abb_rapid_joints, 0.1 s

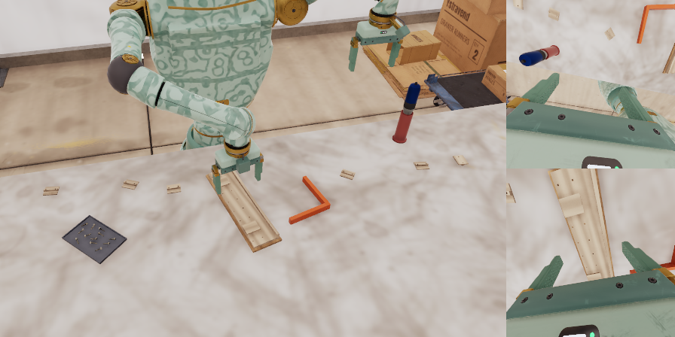R joints 103 7 -111 78 -107 84 -149, 522 -11 847, -1 0 -100, -23 97 0, 110. L joints 15 133 -5 118 154 -86 43, 371 408 1080, 0 -1 -100, 0 -100 1, 110. Torso joints 269. Base. Camera 1366 -161 1711, -71 16 -69, 22 98 0
T_ROB_R: MoveAbsJ [102.9,7.3,-111.1,77.9,-106.7,83.6,-148.5], vmax, fine, tool0;
T_ROB_R: g_MoveTo 110.0;
T_ROB_L: MoveAbsJ [15.4,132.7,-5.3,118.3,154.2,-85.6,42.8], vmax, fine, tool0;
T_ROB_L: g_MoveTo 110.0;
Set_torso [268.7];
Set_base [0.0,0.0,0.0];

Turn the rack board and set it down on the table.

T_ROB_R: MoveAbsJ [100.6,5.9,-112.0,72.9,-106.8,82.1,-151.9], vmax, fine, tool0;
